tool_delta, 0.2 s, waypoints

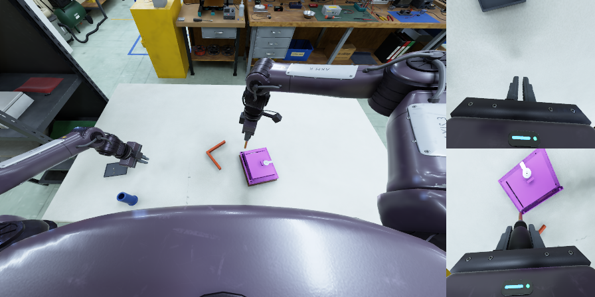R 110 543 382, 0 100 0, -29 0 -96, 34. L -396 691 323, 20 97 15, 13 -18 97, 9. Base. Head 0 60. Camera 759, 0 87 50, 100 0 0

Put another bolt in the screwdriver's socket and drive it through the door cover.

R500500499500500500466 L547497494506507474501 E500500
